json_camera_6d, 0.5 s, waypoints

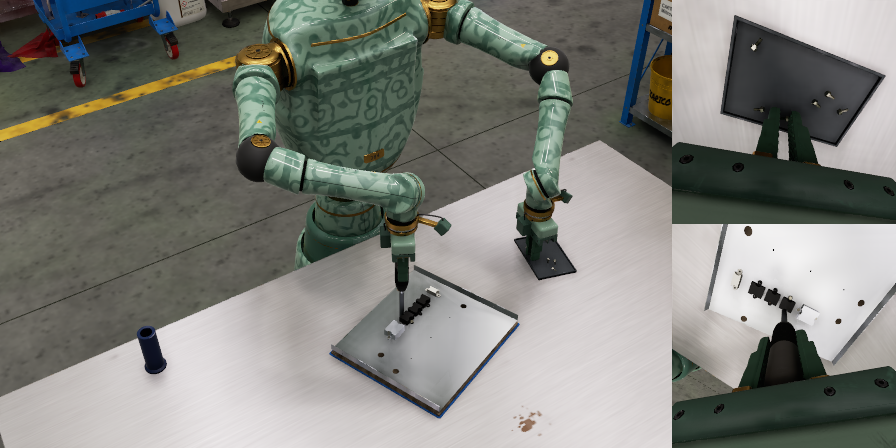R 141 97 1772, 6 76 65, 0 65 -76, 29. L 473 69 2005, 5 76 64, 33 59 -73, 12. Base. Camera 1380, -5 -77 -64
{"right": {"position": [0.141, 0.097, 1.772], "rotation": [0.998, -0.044, -0.038, -0.001, 0.649, -0.761], "gripper": 0.029}, "left": {"position": [0.473, 0.069, 2.005], "rotation": [0.943, -0.251, 0.219, 0.329, 0.593, -0.735], "gripper": 0.012}, "base": [0.000, 0.000, 0.000]}

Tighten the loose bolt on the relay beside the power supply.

{"right": {"position": [0.141, 0.101, 1.775], "rotation": [0.998, -0.042, -0.038, -0.002, 0.650, -0.760], "gripper": 0.000}, "left": {"position": [0.504, 0.054, 2.010], "rotation": [0.943, -0.251, 0.220, 0.329, 0.594, -0.734], "gripper": 0.010}, "base": [0.000, 0.000, 0.000]}
